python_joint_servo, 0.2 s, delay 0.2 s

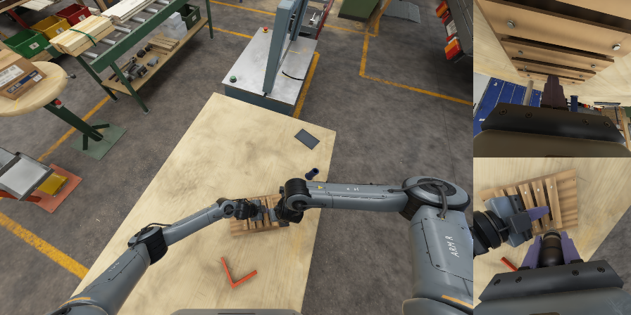R joints 69 41 -107 122 -71 -30 -19, 293 -178 178, 1 -1 -100, 12 -99 1, 35. L joints 24 11 -73 76 -30 -25 23, 332 -154 58, 8 -63 -77, 99 13 0, 0. Torso joints 576. Base. Head 0 64. Camera 222 0 928, 44 0 -90, 0 -100 0
right.servo_j([1.197, 0.722, -1.870, 2.123, -1.243, -0.528, -0.332])
right.gripper.move(0.035)
left.servo_j([0.427, 0.187, -1.274, 1.321, -0.529, -0.433, 0.406])
left.gripper.move(0.000)
torso.move(0.576)
base.move(0.000, 0.000, 0.000)
head.move(0.002, 1.118)

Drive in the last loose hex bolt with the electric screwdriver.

right.servo_j([1.181, 0.651, -1.890, 2.125, -1.256, -0.558, -0.251])
right.gripper.move(0.000)
left.servo_j([0.423, 0.176, -1.281, 1.283, -0.510, -0.411, 0.386])
head.move(0.004, 1.118)
